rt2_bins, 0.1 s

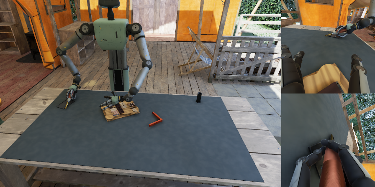R 400 -386 41, 89 -2 -45, 41 -37 84, 24, tips 0 -13 142, 23 -9 143, 0 29 147, -23 -1 145. L 491 -22 93, 0 -98 -21, -100 0 0, 126, tips 0 76 145, 23 -102 130, 0 -74 147, -23 -102 129. Base. Camera 1806 437 987, -85 -8 -52, -9 100 0

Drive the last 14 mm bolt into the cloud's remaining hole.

0 129 128 128 141 127 122 236 128 128 128 128 128 128 128 128 128 128 128 128 128 128 128 128 128 128 0 128 128 128 128 128 128 128 128 128 128 128 128 128 128 128
